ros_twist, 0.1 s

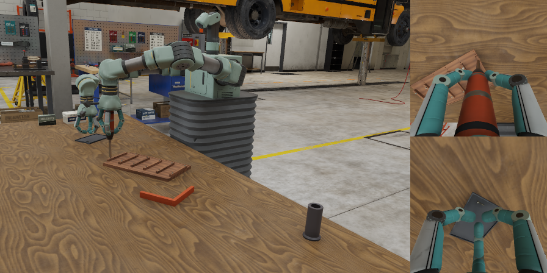R 624 -162 44, 0 0 -100, 51 -86 0, 13, tips 0 -15 132, 13 7 132, -12 7 132. L 631 176 136, 3 0 -100, 50 -86 2, 25, tips 0 20 145, 17 -10 145, -18 -10 145. Base. Camera 1074 1505 502, -54 -80 -27, -83 55 4

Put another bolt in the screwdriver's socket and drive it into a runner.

right_twist: {linear: {x: 0.000, y: 0.000, z: 0.000}, angular: {x: 0.00, y: 0.00, z: 0.00}}
right_gripper: {position: 0.013}
right_thumb: {thumb_x: 0.000, thumb_y: 0.000, thumb_z: 0.000}
right_index: {index_x: 0.000, index_y: 0.000, index_z: 0.000}
right_middle: {middle_x: 0.000, middle_y: 0.000, middle_z: 0.000}
left_twist: {linear: {x: 0.007, y: -0.005, z: -0.009}, angular: {x: 0.00, y: 0.00, z: 0.00}}
left_gripper: {position: 0.010}
left_thumb: {thumb_x: 0.000, thumb_y: 0.000, thumb_z: 0.000}
left_index: {index_x: 0.000, index_y: 0.000, index_z: 0.000}
left_middle: {middle_x: 0.000, middle_y: 0.000, middle_z: 0.000}
cmd_vel: {linear: {x: 0.000, y: 0.000}, angular: {z: 0.00}}
